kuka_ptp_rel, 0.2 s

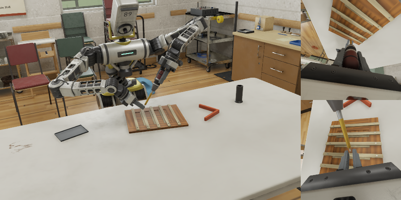R joints 63 47 -71 111 -82 56 -36, 404 -37 91, 0 71 -70, 100 1 0, 12. L joints 129 43 -123 111 -41 49 140, 403 70 219, 0 -57 -82, 100 6 -4, 36. Torso joints 317. Base. Camera 1744 -518 734, -85 34 -39, 39 92 -5

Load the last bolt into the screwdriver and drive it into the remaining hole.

R: PTP_REL {A1 -0.16, A2 3.91, A3 1.85, A4 1.09, A5 3.37, A6 1.54, A7 -2.85}
L: PTP_REL {A1 1.82, A2 -0.29, A3 1.69, A4 0.79, A5 -1.24, A6 2.91, A7 -3.39}
L: GRIP(0.0)
